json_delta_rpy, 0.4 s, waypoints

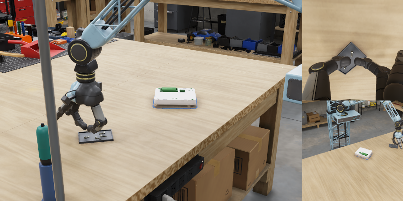R 731 457 35, 6 0 -100, 100 3 6, 7, tips 0 -17 158, 30 125 157, 0 14 160, -30 125 157. Camera -187 1253 602, 59 -72 -36, -78 -63 -1

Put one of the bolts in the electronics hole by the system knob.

{"arm": {"position": {"x": -0.4, "y": 11.9, "z": -26.8}, "rotation": {"roll": -0.2, "pitch": 0.1, "yaw": -1.7}, "thumb": {"thumb_x": 0.0, "thumb_y": 0.1, "thumb_z": 0.0}, "index": {"index_x": 0.0, "index_y": 0.3, "index_z": -0.3}, "middle": {"middle_x": 0.0, "middle_y": 0.3, "middle_z": 0.2}, "ring": {"ring_x": 0.0, "ring_y": -0.6, "ring_z": -0.1}}}
